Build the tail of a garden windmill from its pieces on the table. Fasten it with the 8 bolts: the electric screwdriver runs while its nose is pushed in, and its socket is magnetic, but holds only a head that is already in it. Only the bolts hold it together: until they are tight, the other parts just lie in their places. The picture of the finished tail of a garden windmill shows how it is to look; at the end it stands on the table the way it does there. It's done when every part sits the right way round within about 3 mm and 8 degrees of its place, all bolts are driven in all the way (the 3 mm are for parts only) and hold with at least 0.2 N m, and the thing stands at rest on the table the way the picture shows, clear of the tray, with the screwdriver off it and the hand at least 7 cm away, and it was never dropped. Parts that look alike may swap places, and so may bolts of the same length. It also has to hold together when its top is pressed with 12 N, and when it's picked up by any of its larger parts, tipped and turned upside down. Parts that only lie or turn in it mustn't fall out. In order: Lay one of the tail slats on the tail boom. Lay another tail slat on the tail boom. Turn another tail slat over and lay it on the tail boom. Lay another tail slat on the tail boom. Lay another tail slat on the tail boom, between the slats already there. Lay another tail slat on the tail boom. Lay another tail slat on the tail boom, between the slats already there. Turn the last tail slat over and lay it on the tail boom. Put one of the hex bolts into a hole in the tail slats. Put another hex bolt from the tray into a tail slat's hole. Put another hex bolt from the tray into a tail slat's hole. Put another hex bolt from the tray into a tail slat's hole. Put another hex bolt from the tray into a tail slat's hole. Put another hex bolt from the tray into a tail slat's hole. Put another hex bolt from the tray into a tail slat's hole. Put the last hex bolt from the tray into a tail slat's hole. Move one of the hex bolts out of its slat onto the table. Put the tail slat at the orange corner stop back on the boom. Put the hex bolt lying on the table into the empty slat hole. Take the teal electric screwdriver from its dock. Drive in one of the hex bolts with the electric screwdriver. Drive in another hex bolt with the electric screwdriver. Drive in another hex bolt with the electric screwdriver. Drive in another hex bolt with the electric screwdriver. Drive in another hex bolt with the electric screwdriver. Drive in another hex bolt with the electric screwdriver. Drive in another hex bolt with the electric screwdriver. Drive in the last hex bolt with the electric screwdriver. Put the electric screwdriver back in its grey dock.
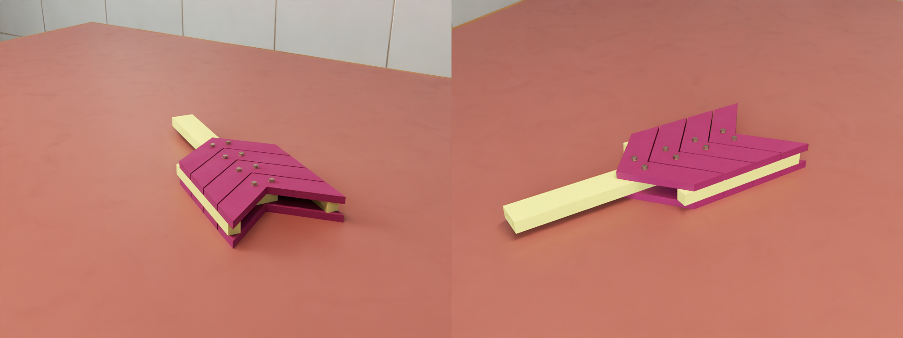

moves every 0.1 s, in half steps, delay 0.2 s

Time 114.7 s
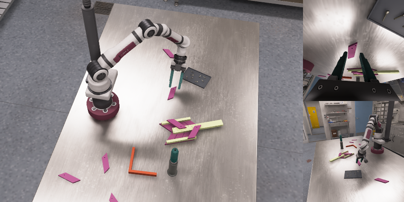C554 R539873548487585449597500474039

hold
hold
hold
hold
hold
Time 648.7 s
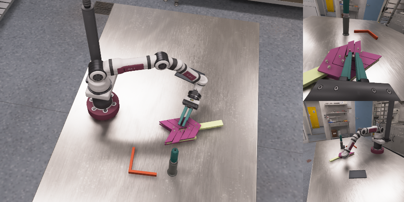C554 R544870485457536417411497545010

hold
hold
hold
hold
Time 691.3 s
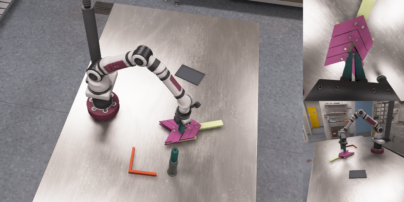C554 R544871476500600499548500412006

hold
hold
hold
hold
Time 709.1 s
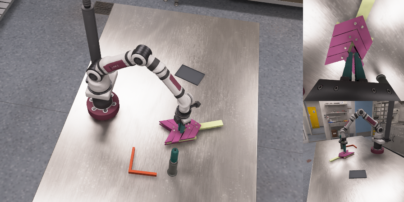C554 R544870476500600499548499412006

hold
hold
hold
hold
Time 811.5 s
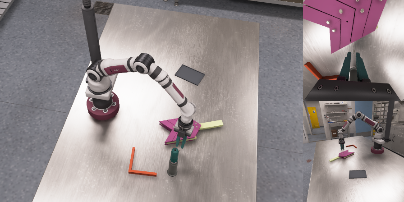C554 R542873455492598482591500459015

hold
hold
R500502500
hold
hold
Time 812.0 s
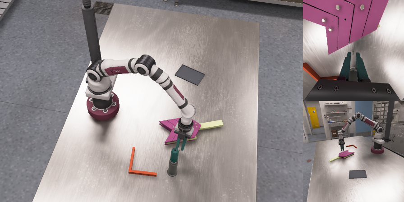C554 R542874455492598481592500460015

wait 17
R500504500
R500512500
R500518500
R498518501
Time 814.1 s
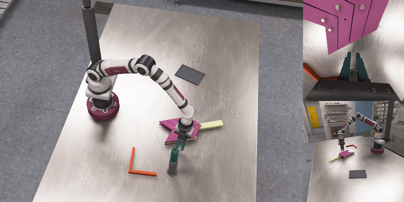C554 R542875455492598481591500460015

R498514501
R500510500
hold
R500502500
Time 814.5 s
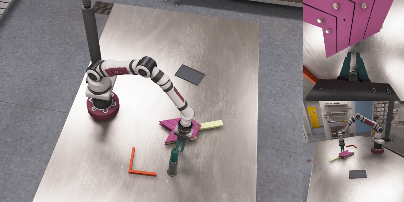C554 R542879455492598481592500460015

R500504500500500500485
hold
hold
hold
hold
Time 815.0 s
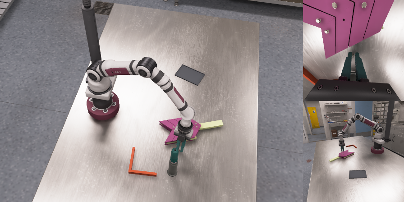C554 R542879455492598481592500460006

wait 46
R498496501
R498484501502502496500
R501462504505504491500
R503442510512508486500
R504426517518512481500
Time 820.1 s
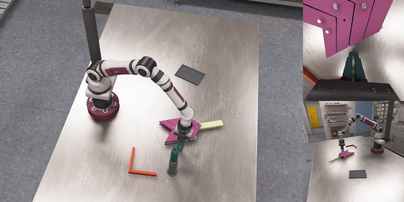C554 R542878455493598481591498459006

R506416521524514473500
R509414524531516468500
R508422527535518467500
R508432529535518467500
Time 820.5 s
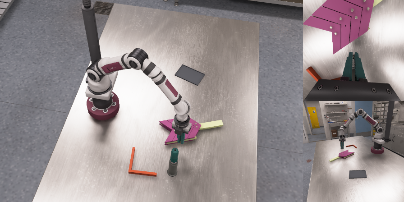C554 R543862458508599493587490451006

R508444532537518466500
R508458532539516466500
R508472532541516468500
R506488533542516469500
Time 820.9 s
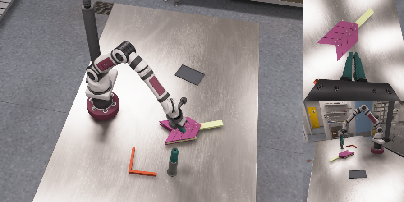C554 R544848464533593514576483437006

R506504533542514469500
R507518531543514471500
R505532529542512472500
R502546524540512473500
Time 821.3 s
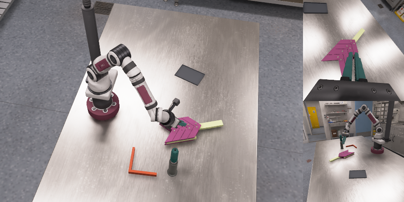C554 R545845471555575535564488424006

R499556521540510476500
R500558516535508480500
R502554512526506484500
R500544510517504489500
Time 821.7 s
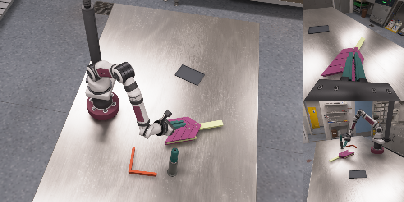C554 R546855477572549549556501417006

R499530508511502494500
R499518506506500498500
R500512503
R500506500
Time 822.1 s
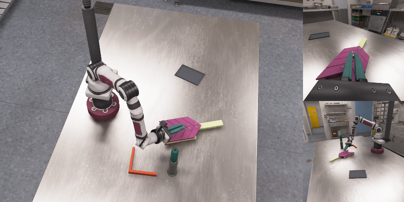C554 R546864479577534554554509416006

hold
R500500500
hold
hold
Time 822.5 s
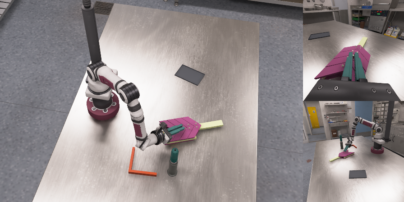C554 R546866479577534554554510417006

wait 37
R500502500
R499504498
R499504498
R500506500
hold
R501504502
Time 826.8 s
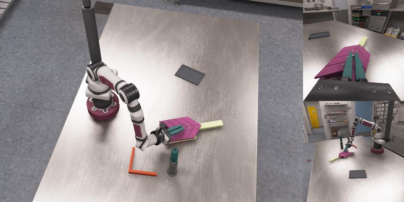C554 R546867479577534554554510417006

R502504499
hold
R499502498
hold
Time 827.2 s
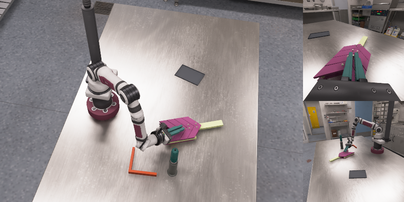C554 R546868479577534554555510417006

R502500499
R503500500
hold
R498502501
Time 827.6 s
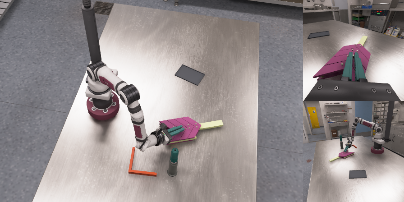C554 R546868479577534554554510417006

hold
hold
R502500499
R502502499
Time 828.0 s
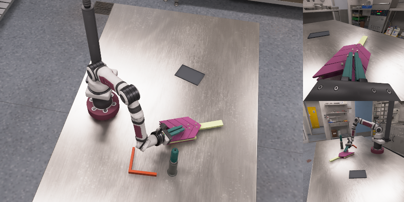C554 R546868479577534554554510417006

hold
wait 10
R500502500
R498504501
hold
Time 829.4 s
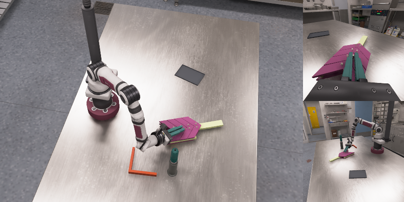C554 R546869479577534554554510417006

R498504501500500500514
R498504501500500500504
hold
hold
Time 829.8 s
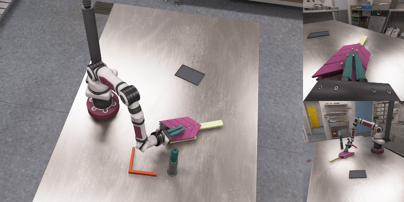C554 R546869479577533554554509417008

hold
hold
hold
hold
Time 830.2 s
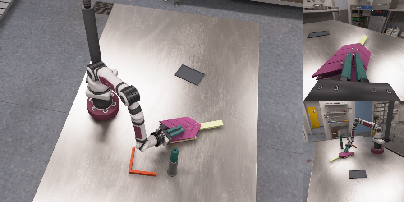C554 R546869479577533554554509417010

hold
hold
hold
hold
hold
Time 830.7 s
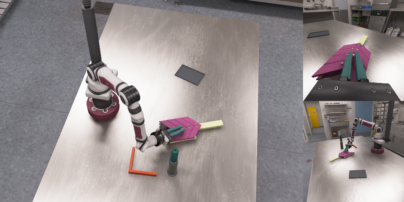C554 R546869479577534554554509417010

hold
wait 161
R500500500500500500504
hold
hold
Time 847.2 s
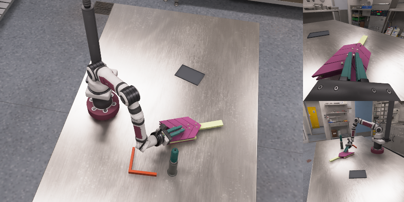C554 R546869479577534554554509417010

hold
hold
R500500500497500500500
R500500500496500498500
R499500498496500498500
